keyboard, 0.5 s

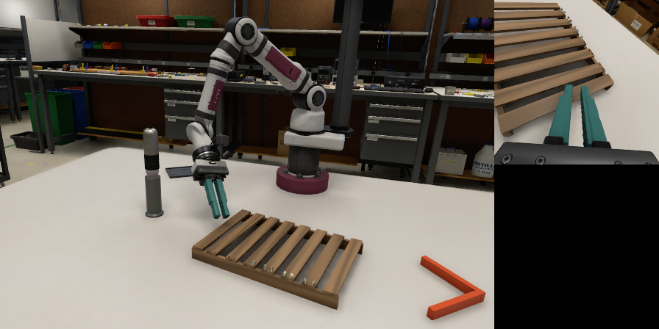R -49 364 755, 29 60 -74, -86 -18 -48, 12. Camera 428, 1 31 95, 100 -3 0

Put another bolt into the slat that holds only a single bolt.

> a38 f1 w103 i12 e8 j10
